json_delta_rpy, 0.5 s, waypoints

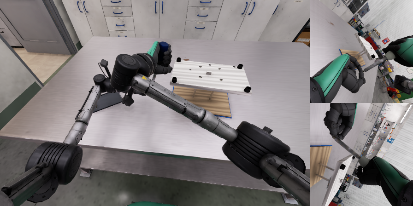R 560 -12 235, 40 -86 -32, 90 43 -3, 0, tips 35 64 103, 20 39 66, 5 37 66, -10 34 62, -22 32 58. L 540 76 116, -59 -81 -4, -81 58 10, 0, tips 18 -41 105, 19 -54 107, 6 -45 63, -10 -43 56, -22 -42 51. Base. Head 7 39. Camera 159 10 490, 65 9 -75, 11 -99 -2

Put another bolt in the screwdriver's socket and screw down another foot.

{"right": {"position": {"x": 0.1, "y": 1.1, "z": -2.5}, "rotation": {"roll": 0.2, "pitch": 0.1, "yaw": 0.0}, "thumb": {"thumb_x": -0.6, "thumb_y": 0.5, "thumb_z": 0.2}, "index": {"index_x": 0.2, "index_y": 7.2, "index_z": -10.2}, "middle": {"middle_x": 0.2, "middle_y": 8.0, "middle_z": -5.0}, "ring": {"ring_x": -1.1, "ring_y": 8.4, "ring_z": -4.3}, "little": {"little_x": -0.8, "little_y": 8.9, "little_z": -10.1}}, "left": {"position": {"x": -0.2, "y": 0.1, "z": 0.0}, "thumb": {"thumb_x": 1.0, "thumb_y": -5.1, "thumb_z": -3.7}, "index": {"index_x": 0.7, "index_y": 3.1, "index_z": -1.5}, "middle": {"middle_x": 0.0, "middle_y": 0.2, "middle_z": 0.2}, "ring": {"ring_x": -0.2, "ring_y": -0.3, "ring_z": -0.1}, "little": {"little_x": 0.7, "little_y": 0.8, "little_z": 0.5}}}
